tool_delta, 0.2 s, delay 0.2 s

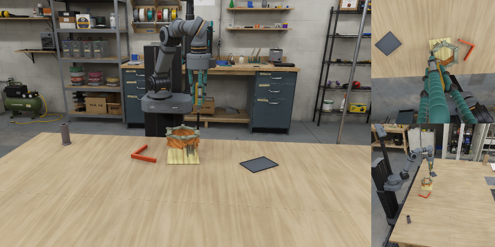R 57 305 1160, 2 100 -1, -80 1 -60, 30. Base. Camera 595, 0 33 94, 100 0 0

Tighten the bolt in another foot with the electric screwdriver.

R496497502500500500490
